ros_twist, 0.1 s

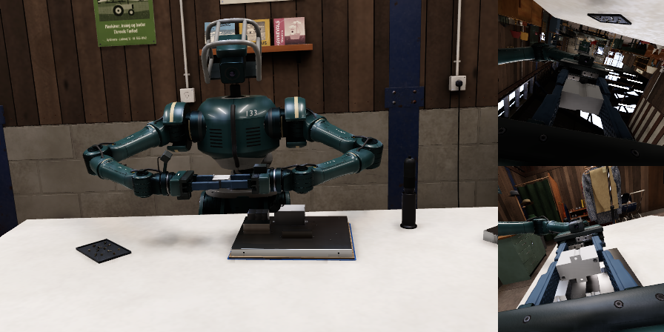R 489 -16 934, 0 100 0, 100 0 0, 62. L 487 13 935, -1 -100 1, 100 -1 0, 53. Base. Camera 1863 202 1279, -97 -9 -21, -8 100 -5

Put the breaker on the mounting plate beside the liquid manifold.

right_twist: {linear: {x: 0.000, y: 0.000, z: 0.000}, angular: {x: 0.00, y: 0.00, z: 0.00}}
right_gripper: {position: 0.066}
left_twist: {linear: {x: 0.000, y: 0.000, z: 0.000}, angular: {x: 0.00, y: 0.00, z: 0.00}}
left_gripper: {position: 0.041}
cmd_vel: {linear: {x: 0.000, y: 0.000}, angular: {z: 0.00}}
